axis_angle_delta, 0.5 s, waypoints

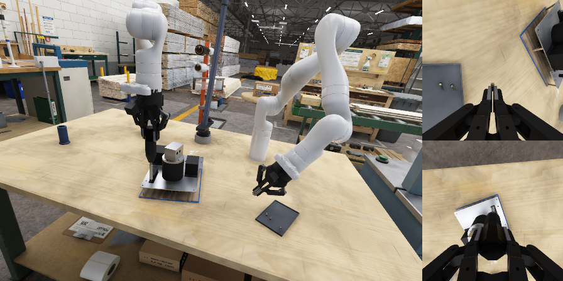R 550 -16 239, -2 1 -100, -7 -100 -1, 34. L 469 361 75, 0 -53 -85, -42 -77 48, 2. Camera 1110 328 501, -89 -22 -39, -28 95 10

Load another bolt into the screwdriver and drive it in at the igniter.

right position: 0.0 0.0 0.1; gripper: 2.4
left position: 0.1 -1.4 0.4; rotation: -0.21 -0.55 -0.81 21.9; gripper: 0.0
